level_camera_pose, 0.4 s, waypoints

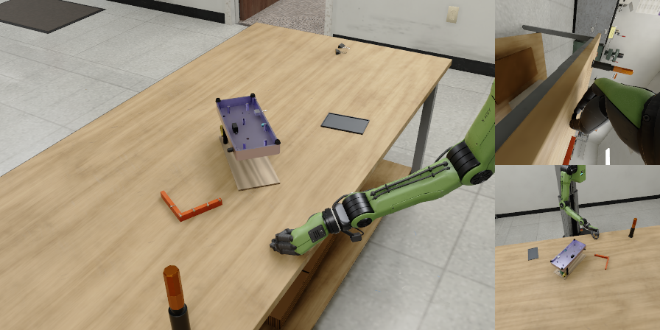R 42 926 957, -76 44 47, -53 0 -85, 5, tips 15 33 125, 16 61 126, 6 44 69, -10 42 61. Base. Camera 937, -2 58 81, 100 4 0
R511732489424544547447500415005t500500500i500500500m500500500r500500500 B500500500

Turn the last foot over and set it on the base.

R510730489429551549443500418000t500506499i500494499m500500501r500500501 B500500501
